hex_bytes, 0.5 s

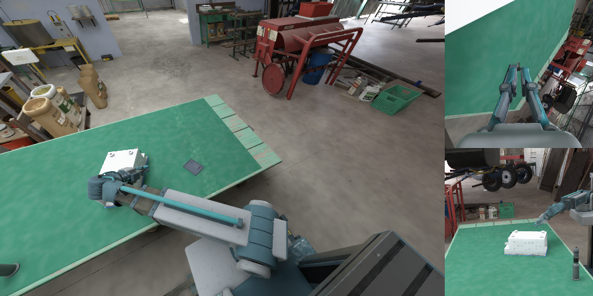R -391 645 408, 22 64 74, -2 -75 66, 6. Base. Head -28 50. Camera 806, 0 76 65, 100 0 0

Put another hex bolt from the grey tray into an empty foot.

96B7D969154C909467FF0800800800800800
